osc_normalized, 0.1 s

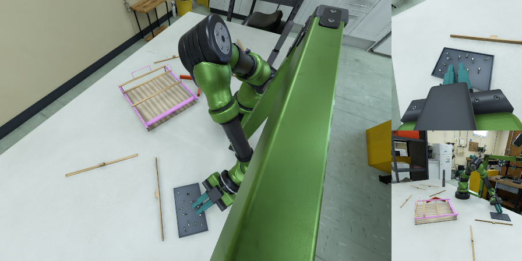R -4 455 32, 34 75 -56, 91 -42 -1, 11. Camera 12 444 528, 23 -41 -88, -87 -49 0

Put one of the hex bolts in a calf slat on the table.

[0.001, 0.001, -0.013, 0.000, 0.000, 0.000, 0.76]
